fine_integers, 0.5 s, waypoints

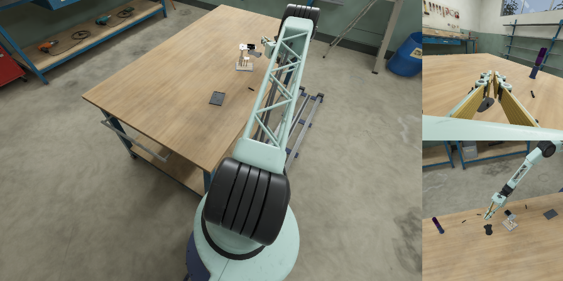R 440 -1226 122, 66 -73 -18, -74 -67 0, 6. Base. Camera 19 149 825, 31 -49 -81, -84 -54 0
43999,-122590,12223,19026,-8464,15859,575,0,0,0

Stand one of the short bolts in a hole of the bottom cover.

43595,-122046,5453,19010,-8285,15875,0,-1,27,1
